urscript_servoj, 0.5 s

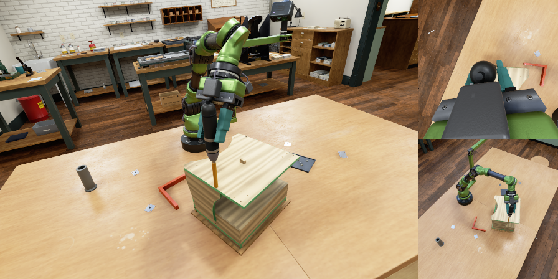R joints -7 30 -15 53 -43 90 25, 552 -104 1113, 32 -42 -85, -82 -57 -3, 36. Camera 957 -238 1350, -83 26 -50, 35 93 -9
servoj([-0.1167, 0.5319, -0.2655, 0.9208, -0.7512, 1.5793, 0.4362])
rq_move(157)

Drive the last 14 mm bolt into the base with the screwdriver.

servoj([-0.1156, 0.5338, -0.2637, 0.9387, -0.7455, 1.5622, 0.4482])
rq_move(184)
